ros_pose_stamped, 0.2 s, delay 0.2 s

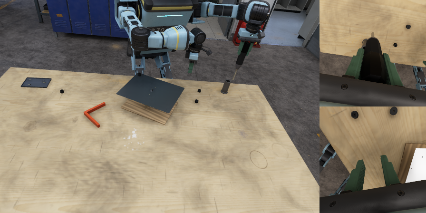R 439 40 176, 0 0 -100, 86 -50 0, 31. L 591 248 342, -1 0 -100, -42 -91 0, 33. Base. Camera 1383 -616 837, -67 34 -65, 38 92 10
right_pose: {position: {x: 0.4393, y: 0.0400, z: 0.1764}, orientation: {x: -0.867, y: -0.498, z: 0.000, w: 0.000}}
right_gripper: {position: 0.0312}
left_pose: {position: {x: 0.5907, y: 0.2476, z: 0.3418}, orientation: {x: -0.976, y: 0.216, z: 0.003, w: 0.000}}
left_gripper: {position: 0.0333}
base: {forward: 0.0000, left: 0.0000, turn_left: 0.000}

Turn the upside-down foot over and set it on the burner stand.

right_pose: {position: {x: 0.4386, y: 0.0389, z: 0.1766}, orientation: {x: -0.867, y: -0.498, z: -0.001, w: 0.001}}
left_pose: {position: {x: 0.5901, y: 0.2464, z: 0.3438}, orientation: {x: -0.976, y: 0.217, z: 0.003, w: 0.001}}
left_gripper: {position: 0.0000}
base: {forward: 0.0197, left: 0.0456, turn_left: 0.121}
